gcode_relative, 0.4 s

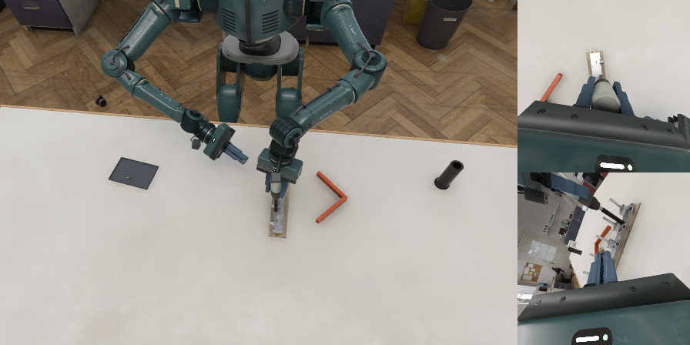R 483 16 110, 45 86 -25, 53 -48 -70, 3. L 615 132 169, 25 -8 -97, -31 -95 0, 32. Base. Camera 1078 169 1035, -51 -9 -86, -12 99 -3

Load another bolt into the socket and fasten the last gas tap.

T1 G91 G1 X-2.9 Y48.1 Z8.3 A-2.6 B-8.6 C-7.5 S0.3
T2 G91 G1 X0.0 Y-0.1 Z-0.5 A0.0 B0.0 C0.0 S0.0
